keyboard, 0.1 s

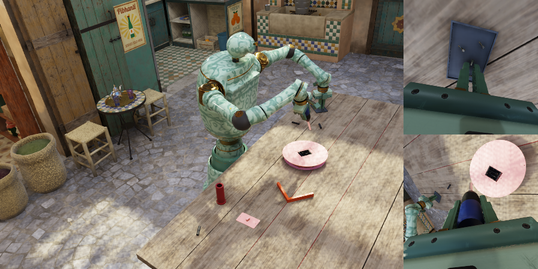R 422 883 1481, 31 88 37, -55 48 -68, 37. L 672 1152 2011, 0 100 0, 100 0 8, 8. Base. Camera 1173, -6 54 84, 99 11 0

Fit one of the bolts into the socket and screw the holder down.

R> x17 L> f1
